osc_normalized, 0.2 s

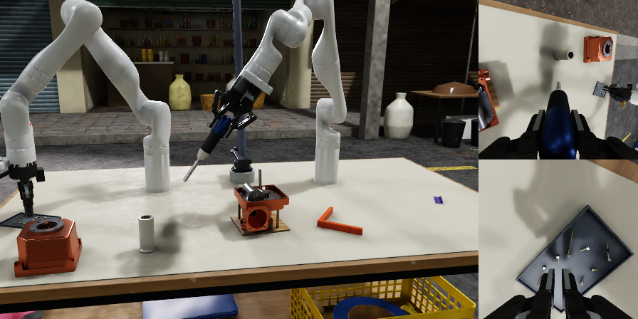R 337 -700 51, 0 1 -100, -93 -36 0, 9. L 479 -137 309, 1 -56 -83, 0 -83 56, 32. Camera 1592 -265 513, -96 15 -25, 16 99 0

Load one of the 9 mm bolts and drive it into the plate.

[0.000, -0.003, 0.000, -0.007, 0.001, 0.007, 0.77, 0.000, 0.000, 0.000, 0.000, 0.000, 0.000, 0.99]
